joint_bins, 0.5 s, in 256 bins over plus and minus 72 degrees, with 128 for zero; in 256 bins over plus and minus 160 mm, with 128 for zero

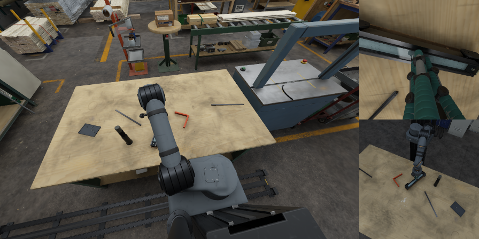R joints -81 71 59 86 -10 39 51, 505 230 65, 0 1 -100, -78 -62 0, 10. Torso joints 801. Base. Camera 10 156 863, 55 -10 -83, -18 -98 0

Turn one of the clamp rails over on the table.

128 128 128 128 128 128 128 50 128 128 128 128
